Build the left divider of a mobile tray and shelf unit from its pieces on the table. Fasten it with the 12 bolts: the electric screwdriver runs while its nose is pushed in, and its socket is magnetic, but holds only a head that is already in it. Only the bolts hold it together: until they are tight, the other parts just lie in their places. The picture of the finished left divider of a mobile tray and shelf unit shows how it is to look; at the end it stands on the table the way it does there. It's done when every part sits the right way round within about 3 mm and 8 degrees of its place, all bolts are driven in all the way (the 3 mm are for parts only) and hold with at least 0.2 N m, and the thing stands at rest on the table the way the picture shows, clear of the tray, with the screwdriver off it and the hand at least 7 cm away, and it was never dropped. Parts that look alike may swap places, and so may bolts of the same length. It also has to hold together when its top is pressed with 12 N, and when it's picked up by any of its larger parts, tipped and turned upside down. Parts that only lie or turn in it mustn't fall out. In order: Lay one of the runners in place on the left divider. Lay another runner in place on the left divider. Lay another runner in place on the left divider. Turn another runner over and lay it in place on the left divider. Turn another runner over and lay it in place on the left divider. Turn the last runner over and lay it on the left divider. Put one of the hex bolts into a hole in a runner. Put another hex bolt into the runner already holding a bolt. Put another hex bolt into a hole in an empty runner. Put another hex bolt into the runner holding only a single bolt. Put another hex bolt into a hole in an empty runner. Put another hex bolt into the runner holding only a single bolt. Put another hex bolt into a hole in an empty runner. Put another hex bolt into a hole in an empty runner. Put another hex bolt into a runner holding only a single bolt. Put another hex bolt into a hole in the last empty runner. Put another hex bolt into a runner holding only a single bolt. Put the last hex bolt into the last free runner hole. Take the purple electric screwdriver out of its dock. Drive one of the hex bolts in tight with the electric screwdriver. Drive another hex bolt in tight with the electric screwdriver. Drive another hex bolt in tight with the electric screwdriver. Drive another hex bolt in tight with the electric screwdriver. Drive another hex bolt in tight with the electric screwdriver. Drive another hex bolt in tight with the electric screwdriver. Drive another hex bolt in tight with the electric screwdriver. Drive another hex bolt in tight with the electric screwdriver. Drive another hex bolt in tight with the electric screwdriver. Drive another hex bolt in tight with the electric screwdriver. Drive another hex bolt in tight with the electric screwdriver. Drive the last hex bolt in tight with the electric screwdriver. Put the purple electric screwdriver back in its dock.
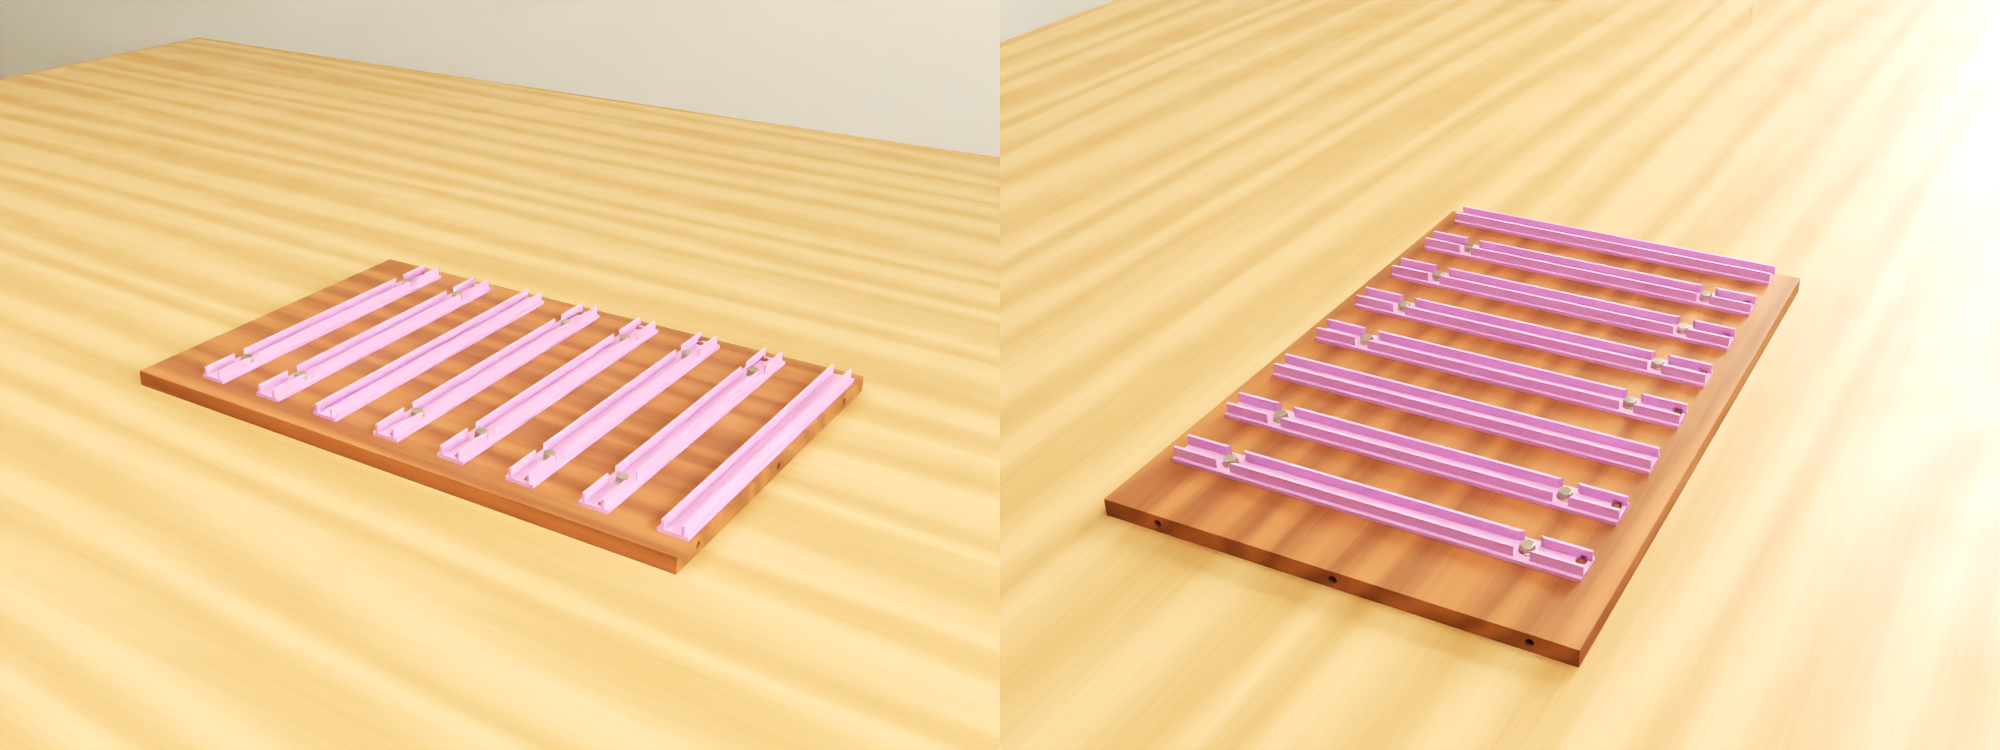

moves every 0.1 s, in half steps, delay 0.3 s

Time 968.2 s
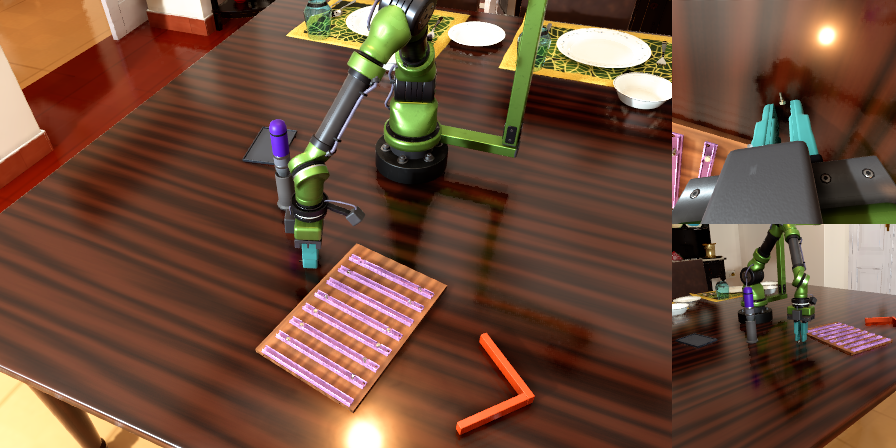C543 R481705445494600501506500600016e527592476

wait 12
R500500500500500500497
hold
hold
R500500500500500500509
R500500500500500500497
hold
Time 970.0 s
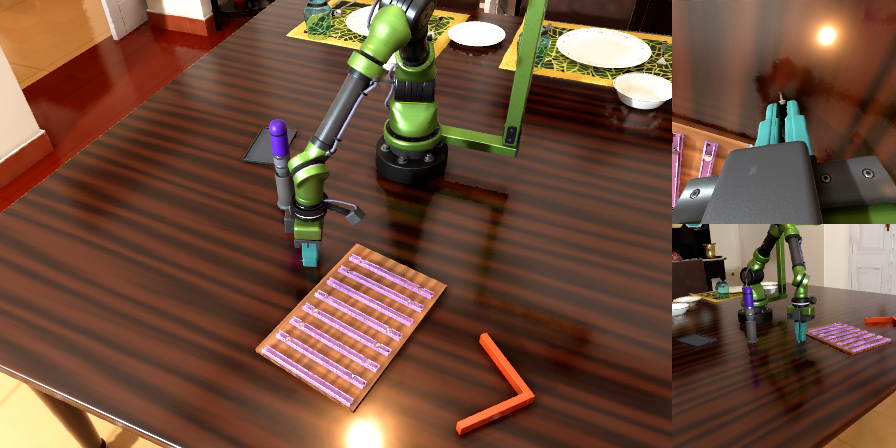C543 R481705445494600501506500600006e527591476

hold
R500500500500500500497
hold
hold
hold
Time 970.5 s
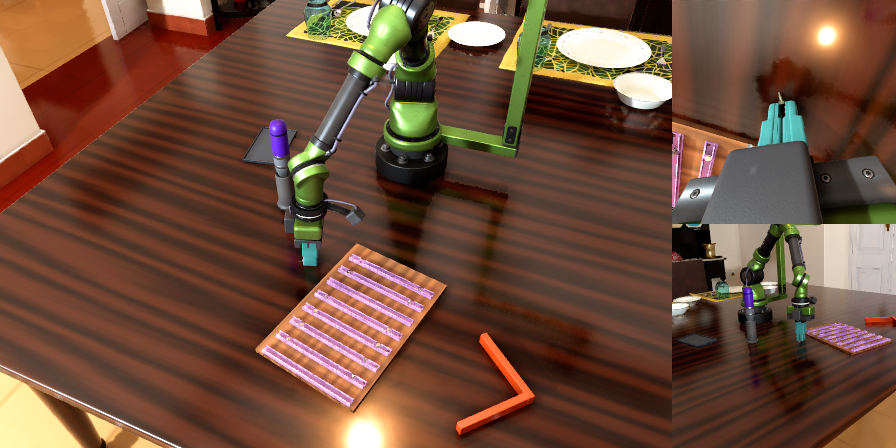C543 R481705445494600501506500600005e527591476

R500500500500500500509
hold
R500500500500500500509
hold
hold
hold
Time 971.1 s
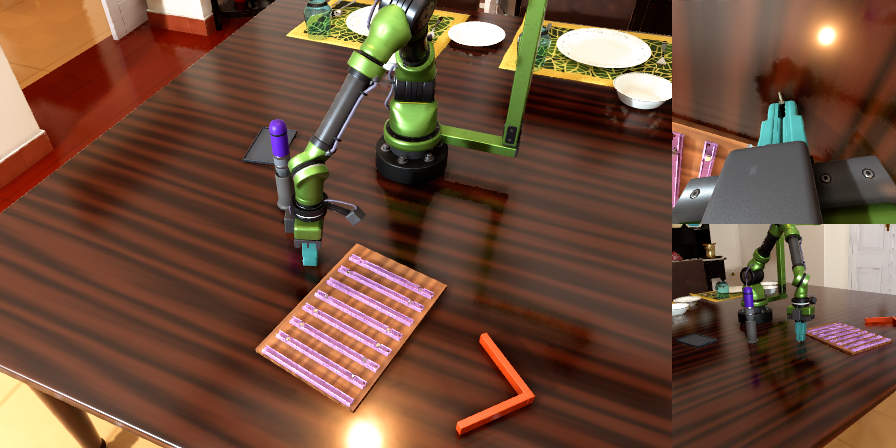C543 R481705445494600501506500600005e527591476

R500500500500500500509
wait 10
R500498500500500500504
R500492500500500498500
R504482500499500492500
R512472499499502484500
R522464497498506472500
R534462496497508458500
R540462495495508450500
R543468493494508443500
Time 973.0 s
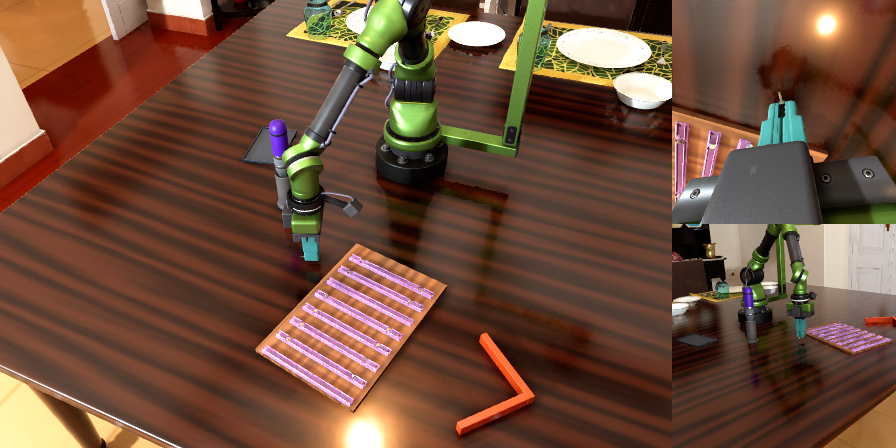C543 R482701445502600500507500600005e526590479

R543478491492510439500
R543486491490512439500
R543490493490510439500
R540494495488510441500
R538500496488510441500
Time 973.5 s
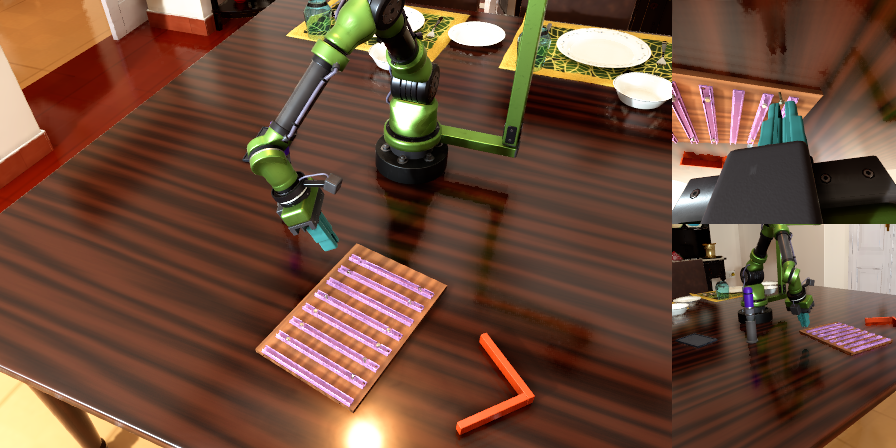C543 R493692443549587493515500599005e515591482

R538504496488510443500
R532510498487510449500
R526516498488508461500
R518518499494504474500
R510516499497502484500
